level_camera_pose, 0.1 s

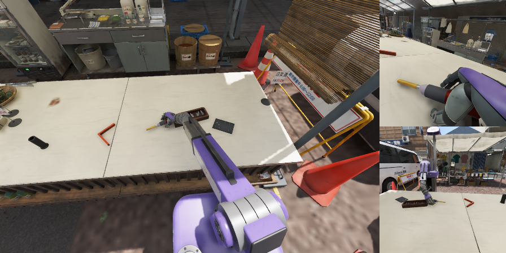R -188 870 668, -51 86 -5, -44 -21 87, 54, tips 15 13 121, 21 82 123, 4 82 123, -12 82 119, -27 84 106. Base. Head -5 54. Camera 1653, 0 81 59, 100 0 0
R453717417449586495456479587054t500500500i500500500m500500500r500500500l500500500 B500500500 E500500

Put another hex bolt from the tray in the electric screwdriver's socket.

hold
